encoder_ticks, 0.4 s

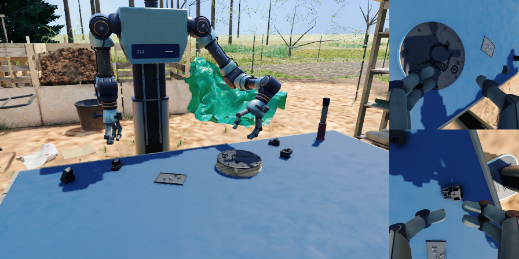R joints -12 1 123 1 -111 -156, 340 -239 878, 0 0 -100, -92 39 0, 23, tips 0 -21 129, 12 19 130, -12 19 131. L joints 4 36 92 73 -86 85, 470 301 910, 14 -58 -80, -16 -81 56, 68, tips 0 45 146, 12 -40 147, -12 -39 147. Torso joints 796. Base. Camera 1447 -263 1289, -90 31 -32, 33 94 0
1915,2058,3449,2059,781,270,23,0,-21,129,12,19,130,-12,19,131,2096,2463,3095,2876,1070,3017,68,0,45,146,12,-40,147,-12,-39,147,796,0,0,2048

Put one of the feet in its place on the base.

1915,2058,3448,2059,781,270,23,0,-21,129,12,19,130,-12,19,131,2138,2500,3017,2741,1035,2680,63,0,41,146,12,-40,147,-12,-40,146,796,0,0,2048
